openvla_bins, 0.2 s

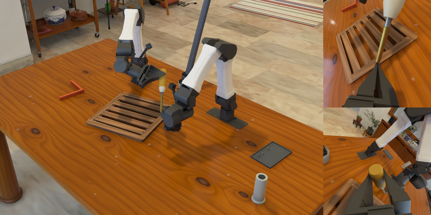R 6 -148 1783, 90 44 -7, 2 -22 -98, 31. L 3 28 1735, -52 30 80, 86 15 49, 1. Camera 1026, -2 -84 -54

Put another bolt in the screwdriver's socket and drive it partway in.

128 128 128 128 128 128 72 128 128 128 128 128 128 0
